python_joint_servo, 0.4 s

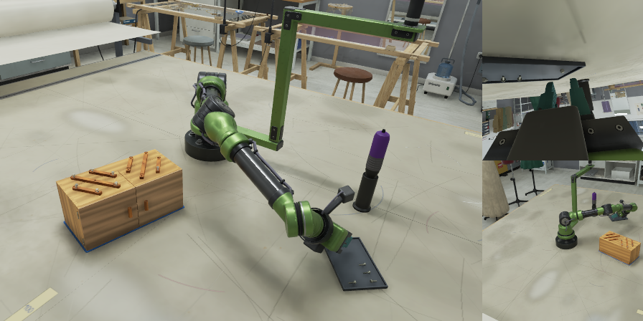R joints -32 80 54 47 -34 97 45, 214 506 798, -75 24 -62, -30 -95 -1, 25. Camera 879 607 1348, -75 -42 -51, -52 85 6
arm.servo_j([-0.550, 1.401, 0.948, 0.814, -0.599, 1.698, 0.781])
arm.gripper.move(0.025)

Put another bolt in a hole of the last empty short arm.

arm.servo_j([-0.343, 1.439, 1.045, 1.087, -0.365, 1.358, 0.948])
